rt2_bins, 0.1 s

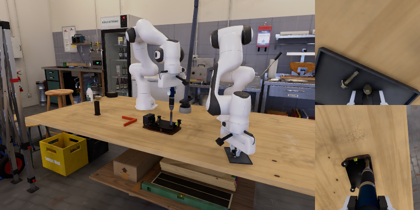R 484 89 1014, 0 1 -100, 97 -26 0, 30. L 573 463 776, 0 0 -100, -69 -73 0, 14. Camera 1516 540 1229, -86 -45 -25, -47 88 0

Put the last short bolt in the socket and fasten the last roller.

0 128 128 128 128 128 128 255 128 128 128 128 128 128 211
